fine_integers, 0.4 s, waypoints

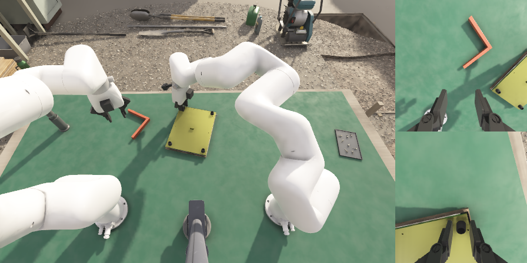R 557 63 52, 0 0 -100, 88 -48 0, 30. L 383 312 202, 2 0 -100, 38 -93 1, 48. Camera -90 -1 795, 55 -1 -84, -2 -100 0
55721,6258,5231,-26979,-16063,-43,2989,38300,31231,20164,30760,6003,275,4803

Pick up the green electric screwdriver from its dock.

55600,6256,6566,-26970,-16055,-32,2998,39494,36596,21329,28369,12575,1428,5484
